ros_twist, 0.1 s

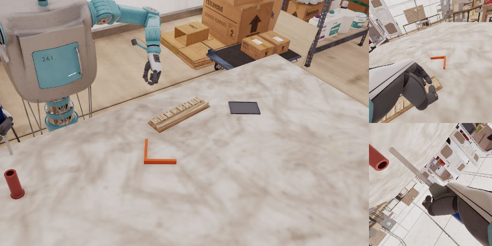R 547 -358 274, 79 -61 0, 61 79 4, 0, tips 35 63 103, 20 36 69, 5 35 69. L 392 306 162, 0 -41 -91, -100 -1 0, 0, tips 18 -36 106, 18 -58 107, 7 -43 74. Base. Camera 1556 -379 1060, -61 47 -64, 58 81 6

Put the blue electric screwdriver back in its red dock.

right_twist: {linear: {x: 0.043, y: -0.081, z: -0.011}, angular: {x: 0.00, y: 0.00, z: 0.00}}
right_gripper: {position: 0.000}
right_thumb: {thumb_x: 0.000, thumb_y: 0.000, thumb_z: 0.000}
right_index: {index_x: 0.000, index_y: 0.000, index_z: 0.000}
right_middle: {middle_x: 0.000, middle_y: 0.000, middle_z: 0.000}
left_twist: {linear: {x: 0.000, y: 0.000, z: 0.000}, angular: {x: 0.00, y: 0.00, z: 0.00}}
left_gripper: {position: 0.000}
left_thumb: {thumb_x: 0.000, thumb_y: 0.000, thumb_z: 0.000}
left_index: {index_x: 0.000, index_y: 0.000, index_z: 0.000}
left_middle: {middle_x: 0.000, middle_y: 0.000, middle_z: 0.000}
cmd_vel: {linear: {x: 0.000, y: 0.000}, angular: {z: 0.00}}
